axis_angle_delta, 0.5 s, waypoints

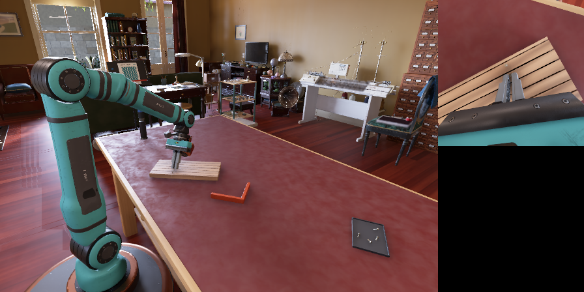R 452 -108 41, -47 -2 -88, -3 100 0, 6. Base. Camera -438 -710 578, 85 36 -38, 39 -92 0

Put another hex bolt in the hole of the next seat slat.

position: 0.0 0.0 0.1; rotation: 0.84 -0.15 -0.52 0.1; gripper: 2.1
base: 0.0 0.0 0.0
